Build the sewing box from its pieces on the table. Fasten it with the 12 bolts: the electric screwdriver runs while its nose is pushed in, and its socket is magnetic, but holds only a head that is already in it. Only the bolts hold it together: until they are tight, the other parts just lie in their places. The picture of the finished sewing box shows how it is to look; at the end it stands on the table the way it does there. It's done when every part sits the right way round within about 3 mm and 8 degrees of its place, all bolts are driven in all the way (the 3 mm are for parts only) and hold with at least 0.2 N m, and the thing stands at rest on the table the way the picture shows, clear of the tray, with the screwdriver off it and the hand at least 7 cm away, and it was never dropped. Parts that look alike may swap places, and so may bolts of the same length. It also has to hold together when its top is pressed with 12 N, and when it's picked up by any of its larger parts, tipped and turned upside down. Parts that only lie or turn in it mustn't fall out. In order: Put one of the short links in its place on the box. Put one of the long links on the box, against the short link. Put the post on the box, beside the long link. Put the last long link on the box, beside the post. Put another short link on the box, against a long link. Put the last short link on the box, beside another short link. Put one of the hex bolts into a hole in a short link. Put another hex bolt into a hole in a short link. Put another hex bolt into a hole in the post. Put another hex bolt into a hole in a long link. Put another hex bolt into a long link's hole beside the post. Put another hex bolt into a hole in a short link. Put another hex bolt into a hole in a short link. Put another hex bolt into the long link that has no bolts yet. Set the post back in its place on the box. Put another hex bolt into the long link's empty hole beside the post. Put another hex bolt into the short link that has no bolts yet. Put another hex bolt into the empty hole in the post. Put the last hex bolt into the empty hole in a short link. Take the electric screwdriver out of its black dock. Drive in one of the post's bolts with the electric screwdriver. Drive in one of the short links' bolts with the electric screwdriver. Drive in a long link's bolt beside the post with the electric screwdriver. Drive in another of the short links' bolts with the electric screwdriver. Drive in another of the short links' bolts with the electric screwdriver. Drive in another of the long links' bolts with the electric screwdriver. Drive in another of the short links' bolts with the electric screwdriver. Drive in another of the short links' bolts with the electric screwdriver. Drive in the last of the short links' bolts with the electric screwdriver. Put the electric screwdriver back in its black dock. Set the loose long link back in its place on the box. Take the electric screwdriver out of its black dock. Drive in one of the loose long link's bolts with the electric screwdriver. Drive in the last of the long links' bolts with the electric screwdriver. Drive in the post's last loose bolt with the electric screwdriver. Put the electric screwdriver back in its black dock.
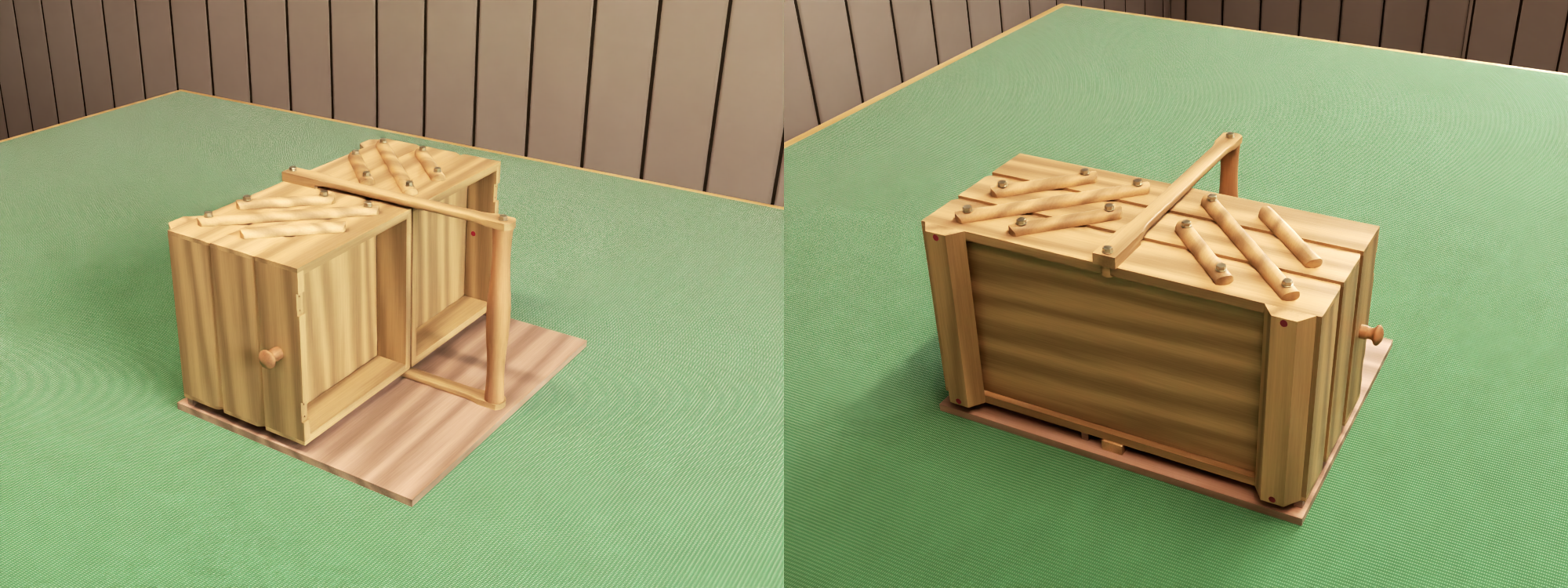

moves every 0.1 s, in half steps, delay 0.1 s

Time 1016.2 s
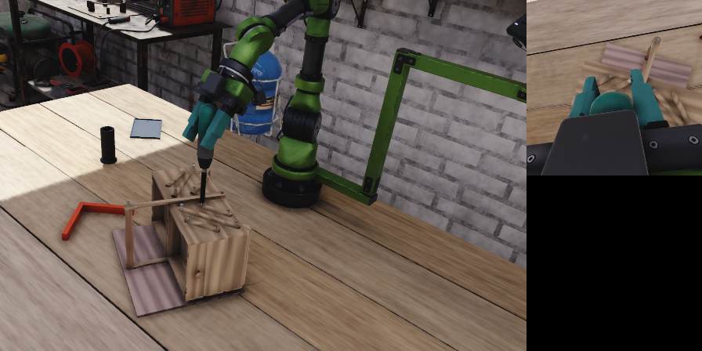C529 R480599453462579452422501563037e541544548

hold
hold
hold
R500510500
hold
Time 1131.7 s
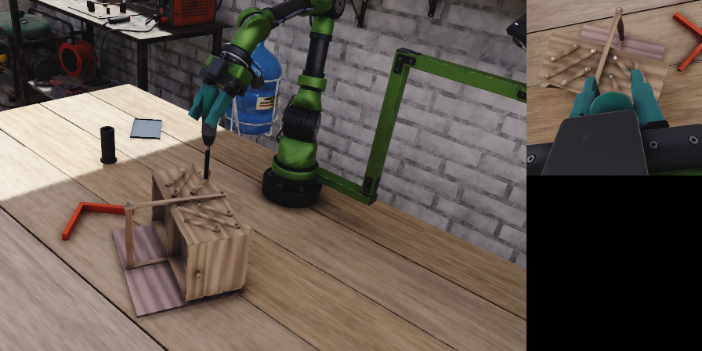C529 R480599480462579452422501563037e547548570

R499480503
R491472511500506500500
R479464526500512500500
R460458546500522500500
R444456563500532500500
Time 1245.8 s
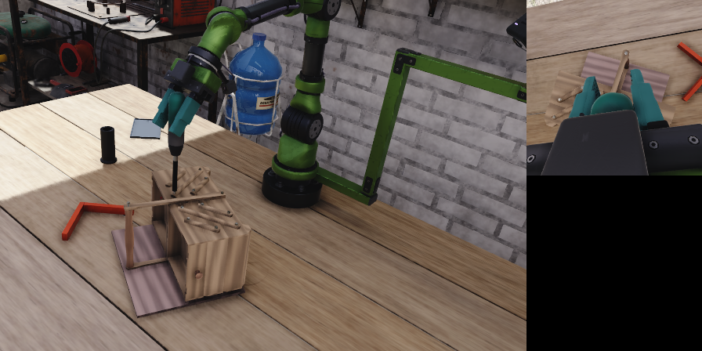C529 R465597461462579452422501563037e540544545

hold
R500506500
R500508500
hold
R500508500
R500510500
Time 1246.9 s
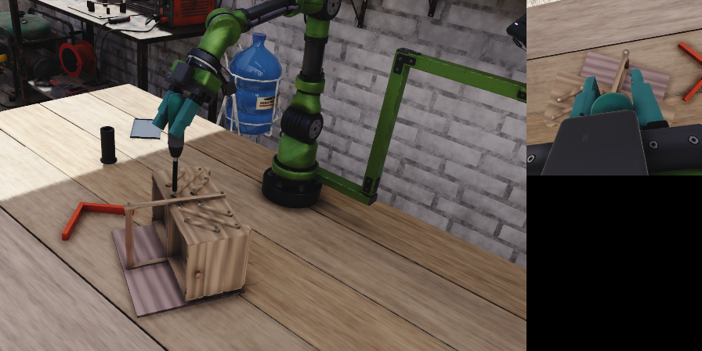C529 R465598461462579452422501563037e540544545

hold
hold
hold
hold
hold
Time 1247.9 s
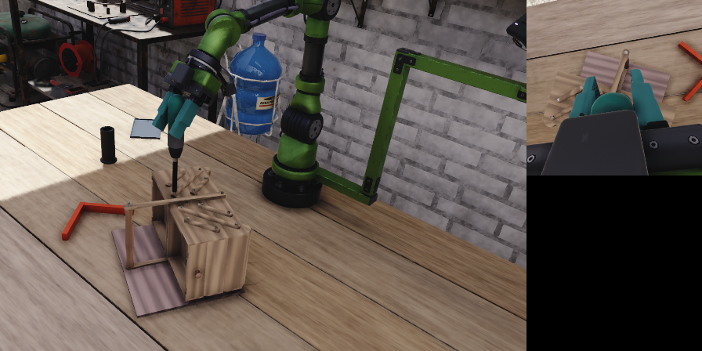C529 R465599461462579452422501563037e539544545

hold
hold
R500510500
hold
hold
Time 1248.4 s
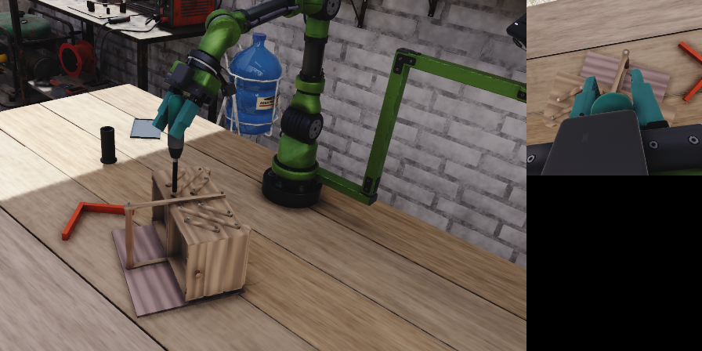C529 R465599461462579452422501563037e539544545

hold
R500510500
hold
hold
hold
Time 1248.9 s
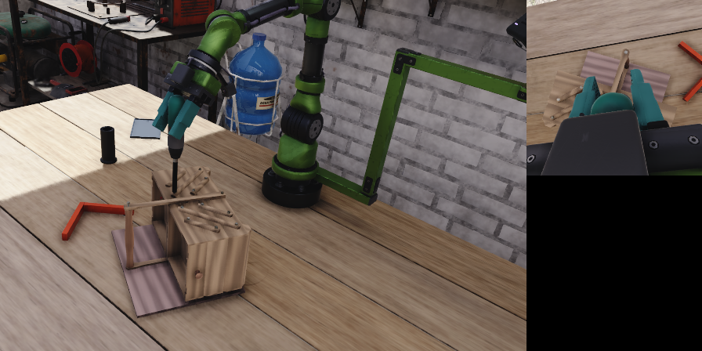C529 R465599461462579452422501563037e540544545

R502510499
hold
hold
R499512498
hold
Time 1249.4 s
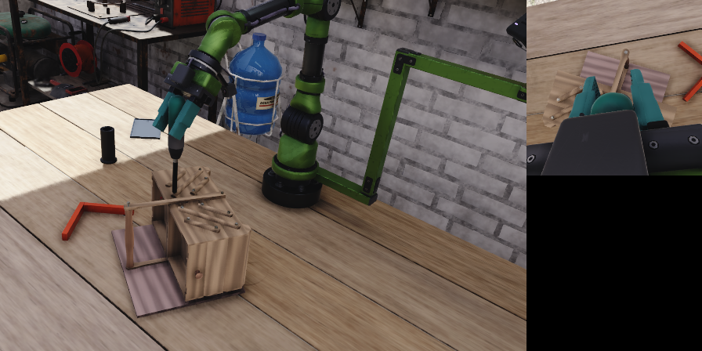C529 R465599461462579452422501563037e540544545

hold
hold
hold
R502510499
hold
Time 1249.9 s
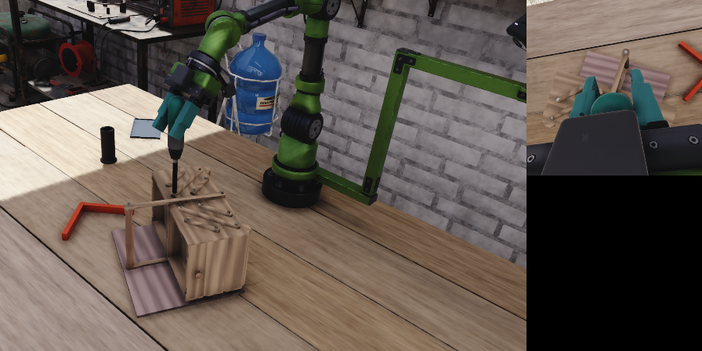C529 R465599461462579452422501563037e539544545

hold
hold
R500510500
hold
R500512500
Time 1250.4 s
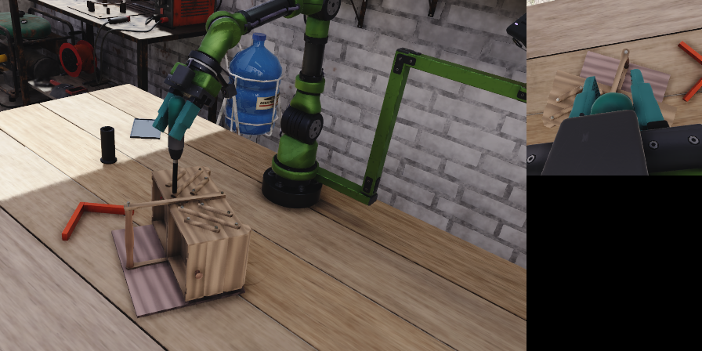C529 R465599461462579452422501563037e540544545

hold
hold
hold
hold
hold
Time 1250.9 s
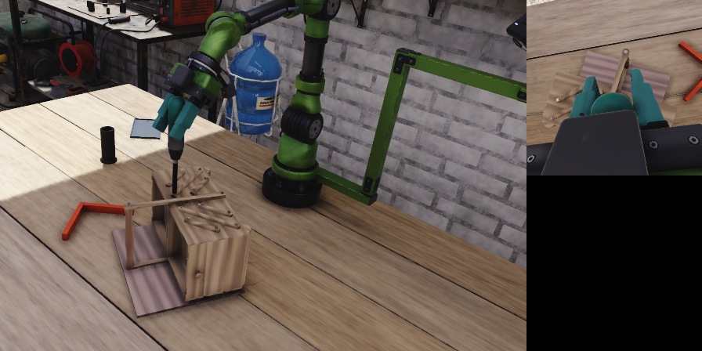C529 R465600461462579452422501563037e540544545

hold
hold
hold
hold
R498510501
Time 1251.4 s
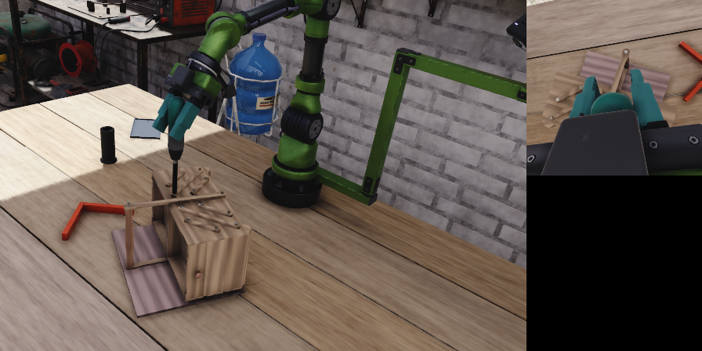C529 R465600461462579451422501562037e540544545

hold
hold
hold
hold
hold
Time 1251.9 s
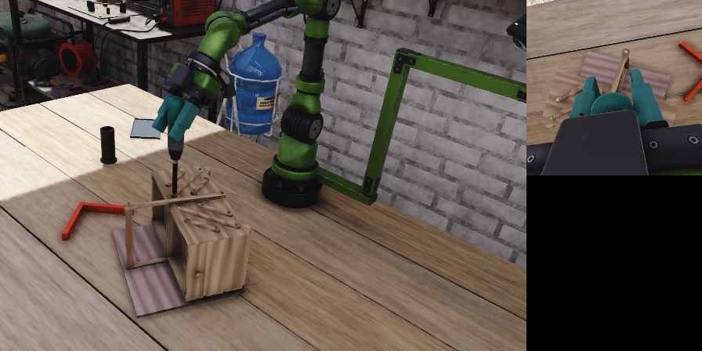C529 R465600461462579452422501563037e539544545

hold
hold
hold
hold
hold
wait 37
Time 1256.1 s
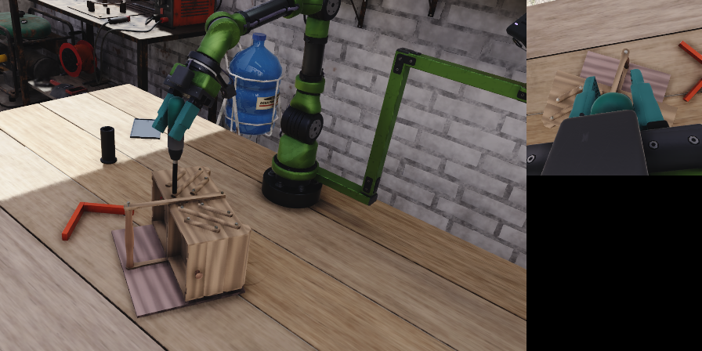C529 R465600461462579452422501563037e539544545

hold
hold
hold
hold
hold
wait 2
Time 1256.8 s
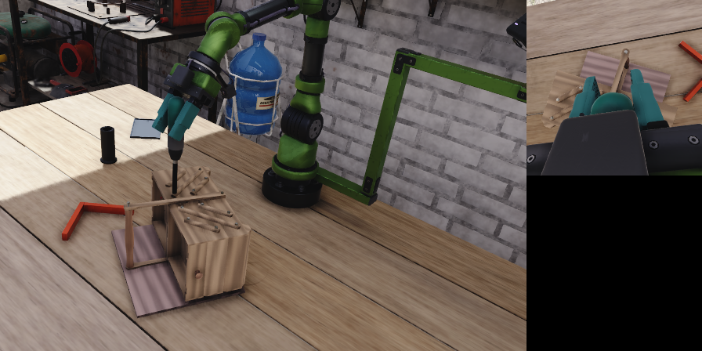C529 R465600461462579452422501563037e539544545

hold
hold
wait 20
R500506500
R500496500
R500492500
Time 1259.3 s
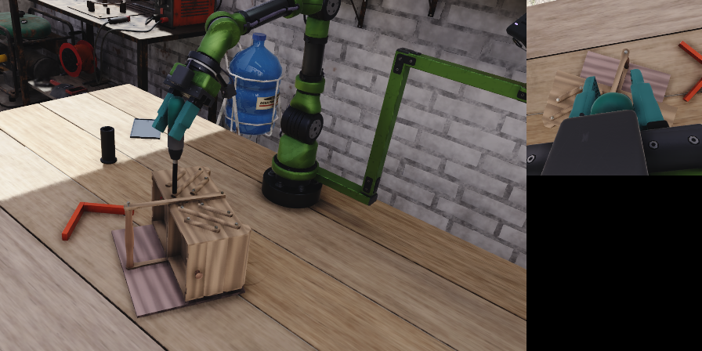C529 R465599461462579452422501563037e539544545

R500492500
R500488500
R500484500
R499480498
R494474494
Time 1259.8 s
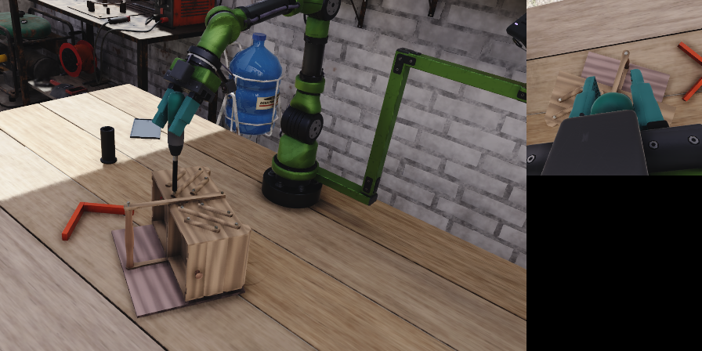C529 R465597461462579452422501563037e539544545

R478474482
R456484468
R442496455
R438498448
R441498451
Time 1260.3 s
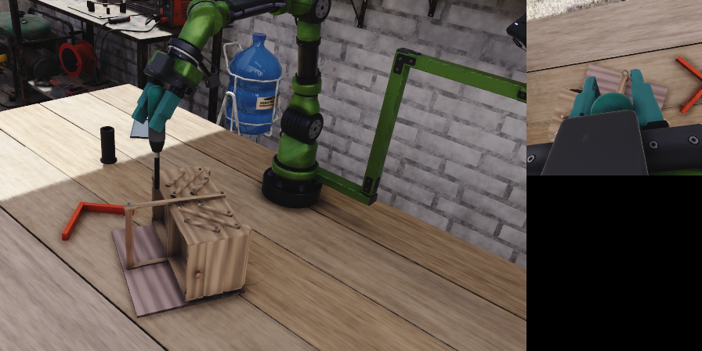C529 R455593453462579452422501563037e533545538

R450498459
R464502471
R478508484
R489508493
R497504497
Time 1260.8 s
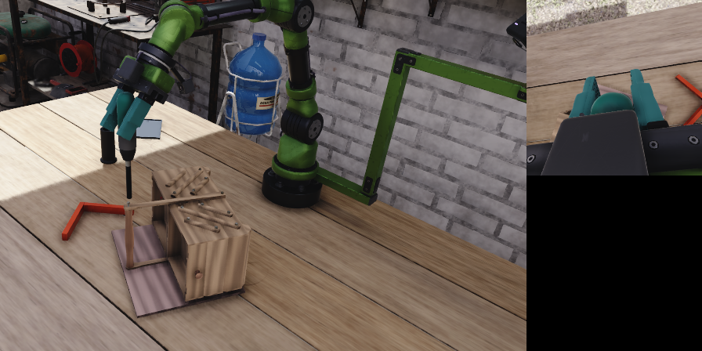C529 R445594445462579452422501563037e523549527

R500500500
hold
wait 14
R500502500
R500504500
R500504500
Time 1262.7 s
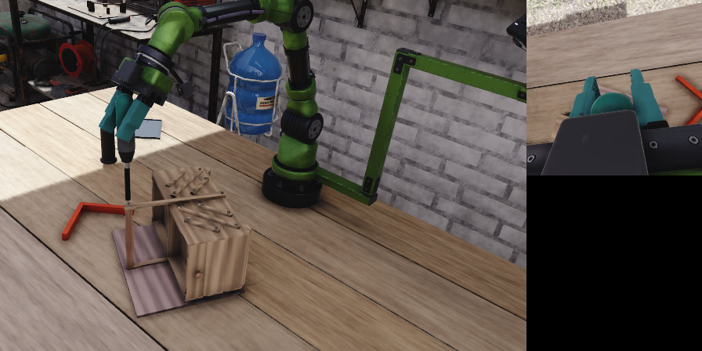C529 R445595445462579452422501563037e522549527

R500504500
hold
R503502501
hold
R503500501
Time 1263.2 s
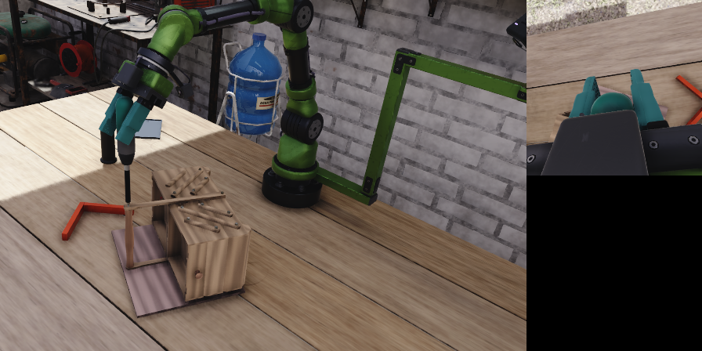C529 R445596445462579452422501563037e522549527

R502500499
R501500497
R503500495
hold
R501500497
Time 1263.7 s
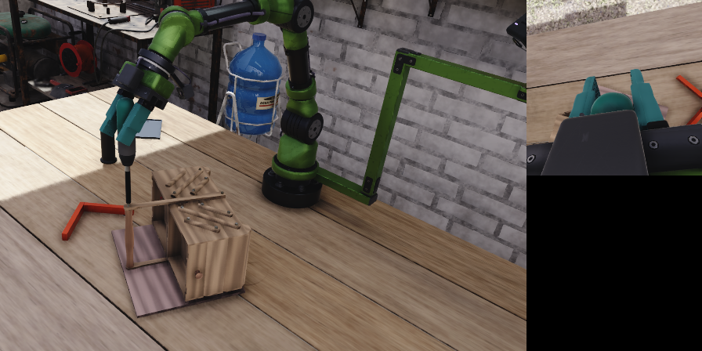C529 R445596444462579452422501563037e522549526

hold
R500502500
hold
R500504500
R500506500
R500508500
R500508500
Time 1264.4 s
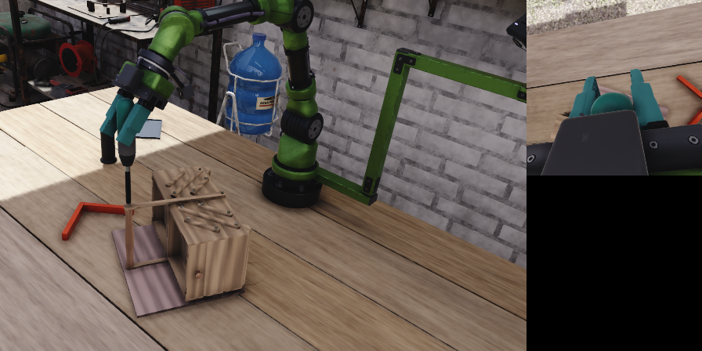C529 R445597444462579452422501563037e522549526

R500508500
R500510500
hold
R502510499
hold
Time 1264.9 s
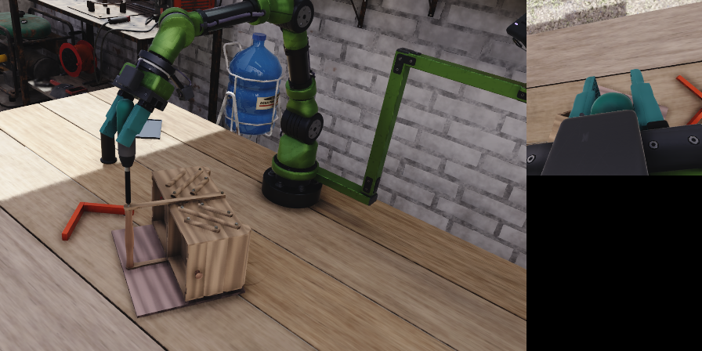C529 R445597445462579452422501563037e522549527

R500510500
hold
R500510500
hold
hold
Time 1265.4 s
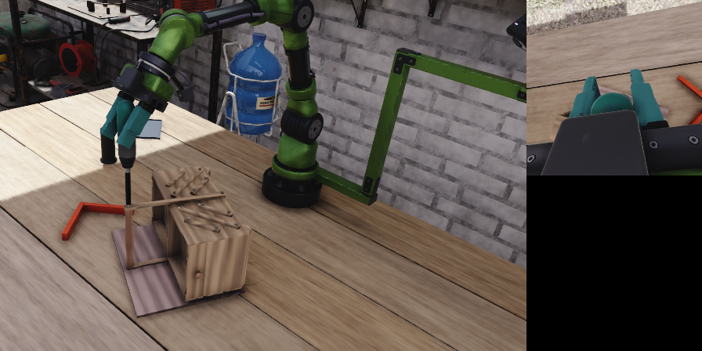C529 R445598444462579451422501563037e523549527

hold
hold
hold
hold
hold
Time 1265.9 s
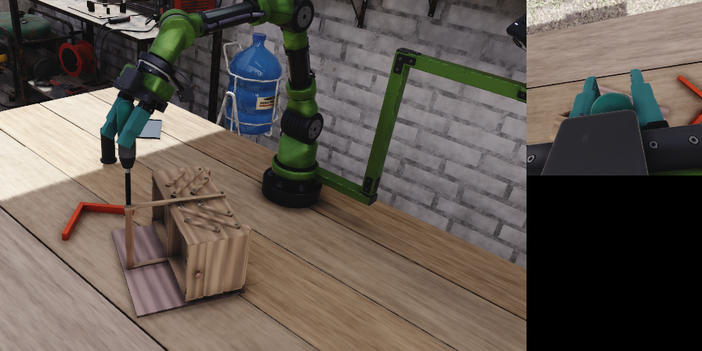C529 R445598444462579451422501563037e522549527

hold
R500510500
R502512499
hold
hold
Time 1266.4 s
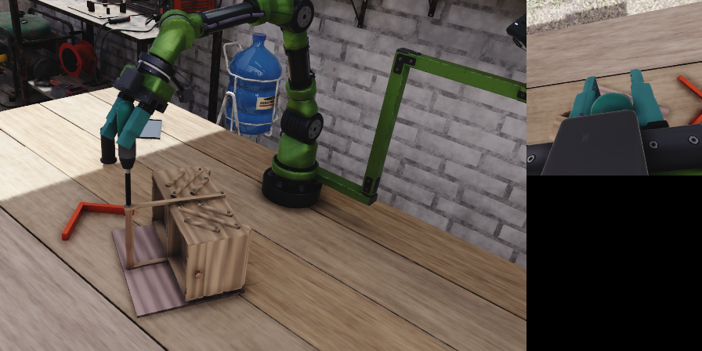C529 R445598444462579451422501563037e523549527

R500510500
hold
hold
R500510500
hold
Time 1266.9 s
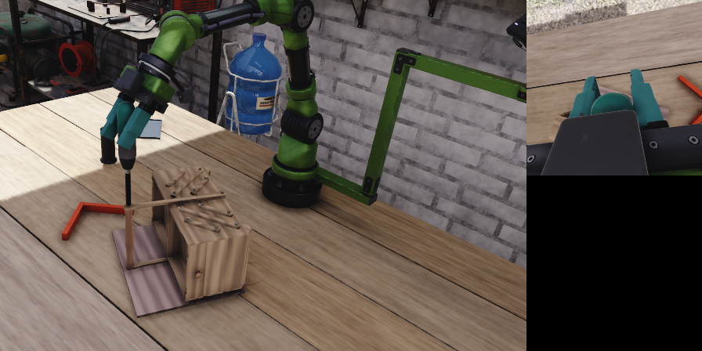C529 R445598444462579451422501563037e523549527

hold
R500510500
hold
R499512498
hold
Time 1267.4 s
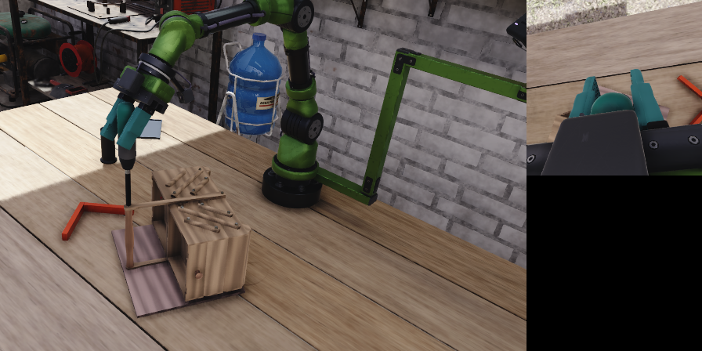C529 R445598444462579451422501563037e523549527

R500510500
hold
hold
hold
R502510499
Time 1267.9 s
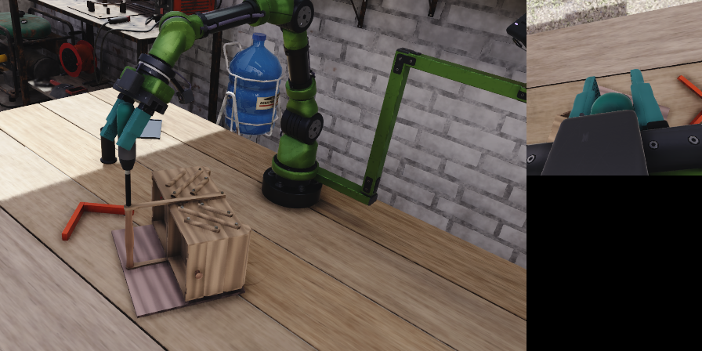C529 R445599444462579451422501563037e522549527

hold
hold
R500510500
hold
R500512500
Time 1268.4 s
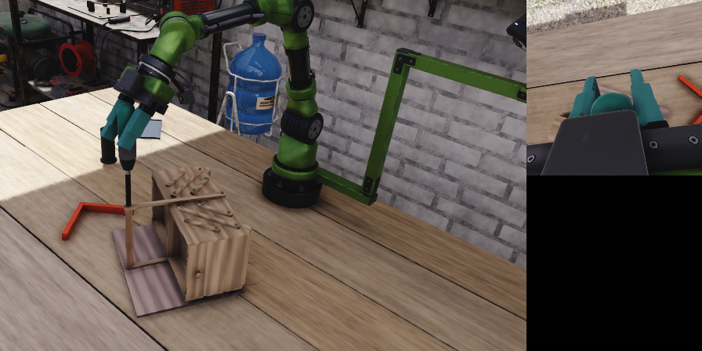C529 R445599444462579451422501563037e523549527

hold
hold
hold
hold
hold
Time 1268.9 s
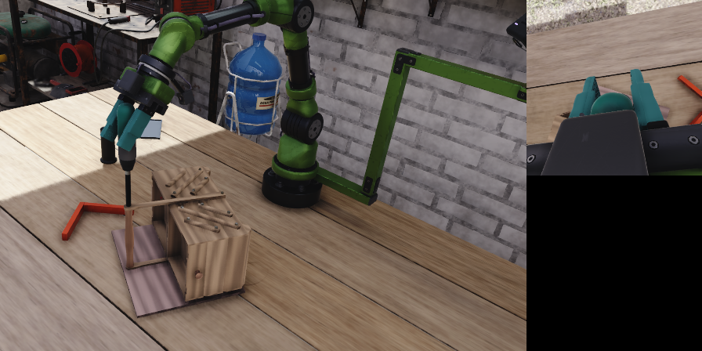C529 R445599444462579451422501563037e523549527

hold
hold
R500512500
hold
hold
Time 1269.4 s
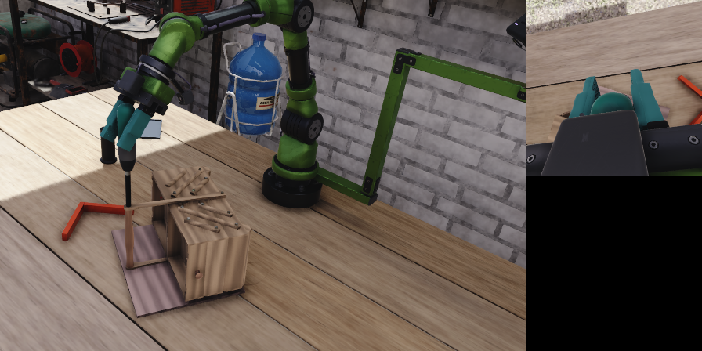C529 R445599444462579451422501563037e523549527

hold
hold
hold
R500510500
hold
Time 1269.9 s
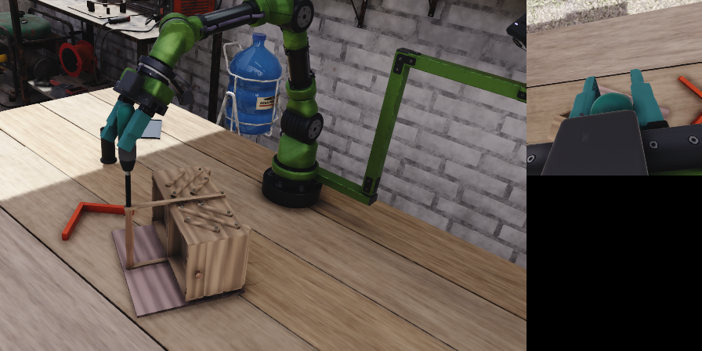C529 R445599444462578451421501562037e522549527

hold
hold
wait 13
R500504500
R498498501
R497498499
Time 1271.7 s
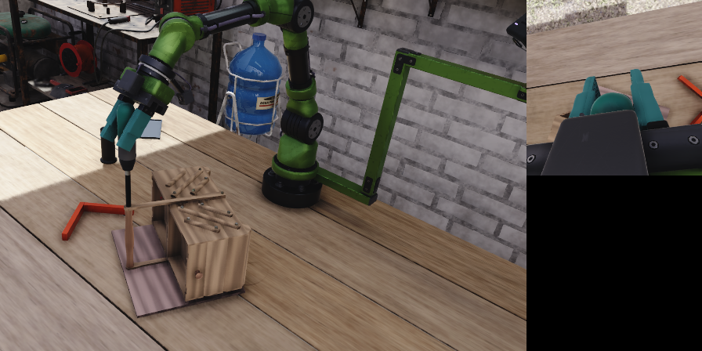C529 R445599444462579451422501563037e522549527

R497498499
R499496498
R498494501
R498492501
R498490501
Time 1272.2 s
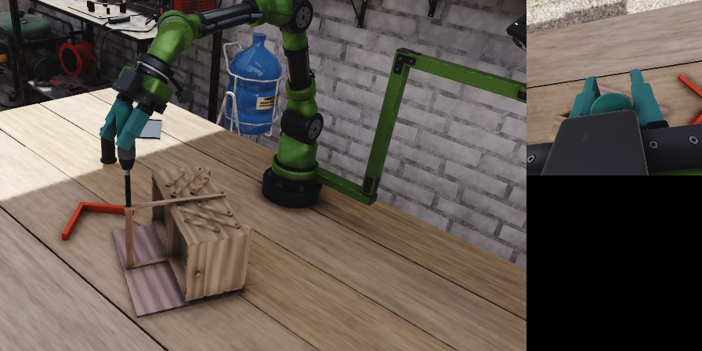C529 R445599444462579452422501563037e522549526

R500488500
hold
R498490501
R498488501
hold
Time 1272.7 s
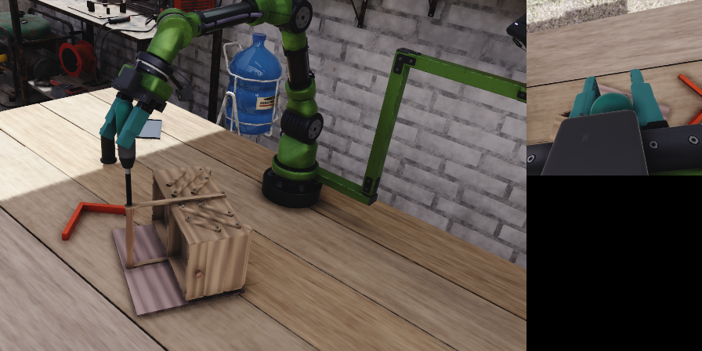C529 R444597444462579452422501563037e522549526

hold
R502500499
hold
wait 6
R501504502
R501508502
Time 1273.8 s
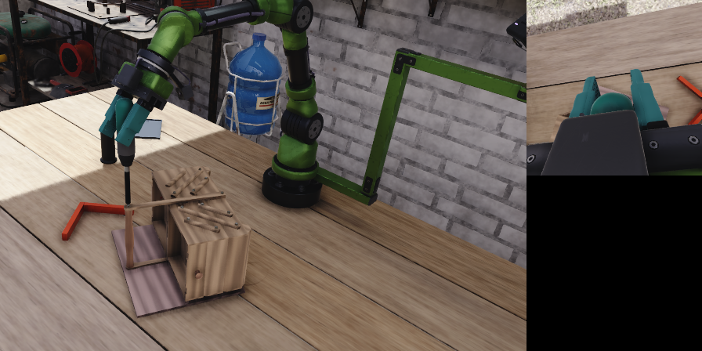C529 R445597444462579452422501563037e522549526

R501506502
R501502502
hold
R501496502
hold
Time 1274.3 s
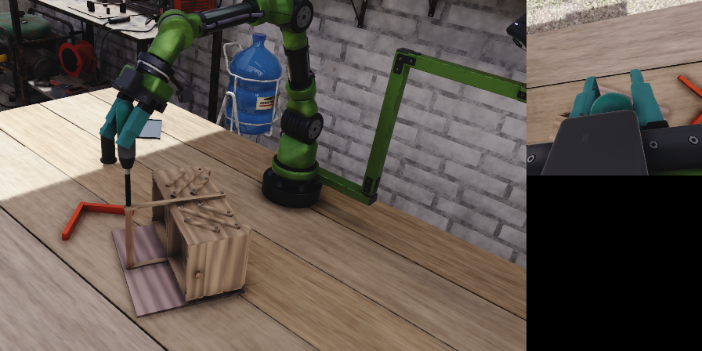C529 R445598444462579451422501563037e522549526

R498494501
hold
R498496501
R500496500
R500494500
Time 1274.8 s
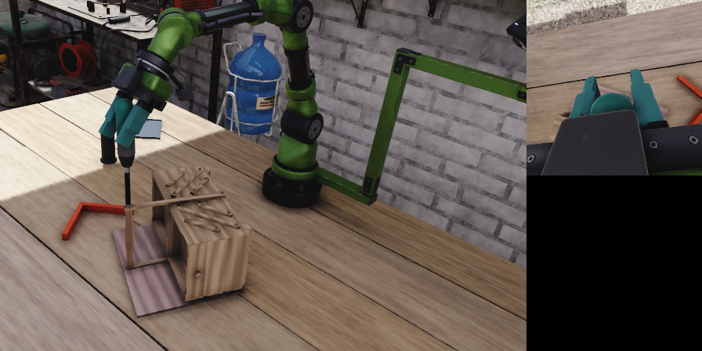C529 R444597445462579452422501563037e522549526

hold
hold
hold
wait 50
R500496500
R499486503
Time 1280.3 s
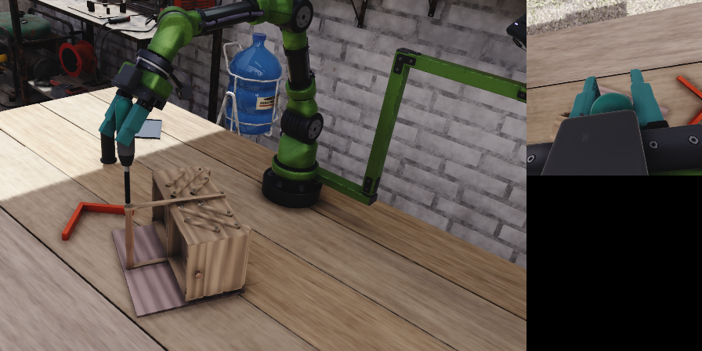C529 R444597445462579452422501563037e522549526

R498478507
R490474528500504500500
R481476554500506500500
R472480578500508500500
R466480592500512500500
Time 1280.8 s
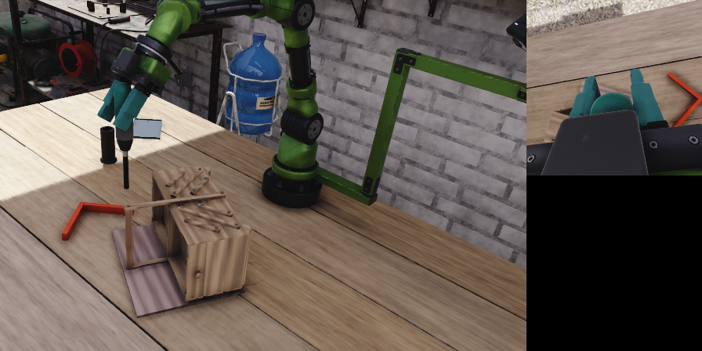C529 R442591452461579453424501565037e523548529

R463484597500512500500
R461488598500512500500
R459494599502512499500
R463498597502512499500
R466506599500514500500
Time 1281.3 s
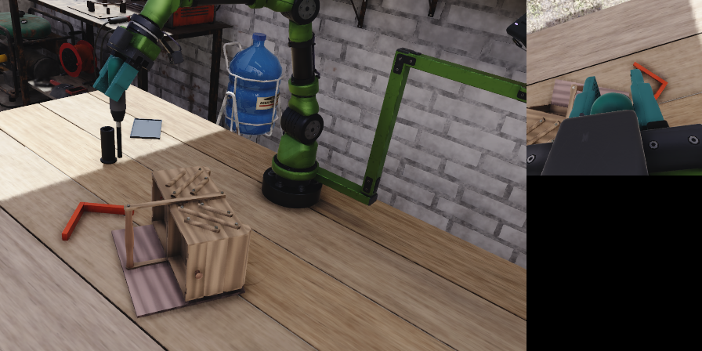C529 R431589479456579457432501573037e526546537

R466510599500514500500
R466516599500512500500
R464518599500512500500
R464522599501512502500
R464526599502514499500
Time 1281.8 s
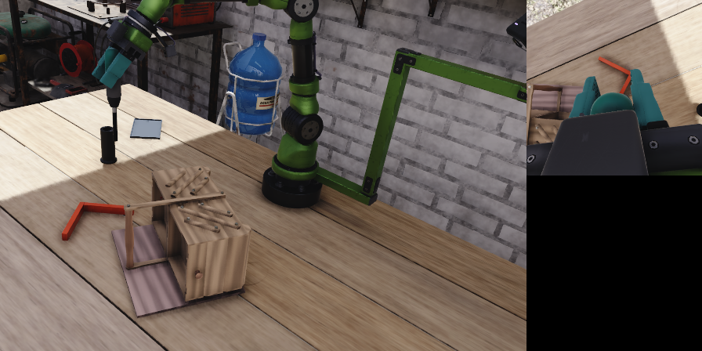C529 R422592505451578462441501580037e527545541

R464528599502514499500
R463528597500512500500
R463528597500512500500
R465528597500512500500
R465526597501512502500
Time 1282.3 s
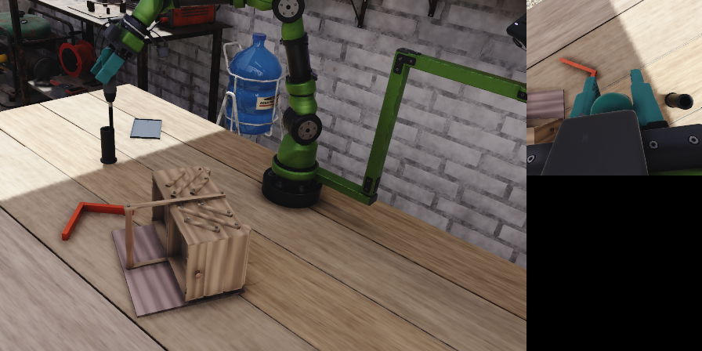C529 R412600531447579468450501587037e521547543

R464524599501512502500
R465524597500512500500
R467524590500512500500
R474522577502510499500
R478518565502508499500
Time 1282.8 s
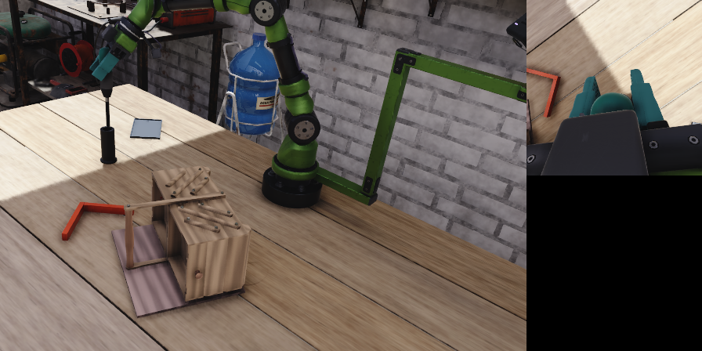C529 R403607556443578474460501592037e510550546

R486518542500506500500
R493522523
R496526508500502500500
R499530503
R499542498
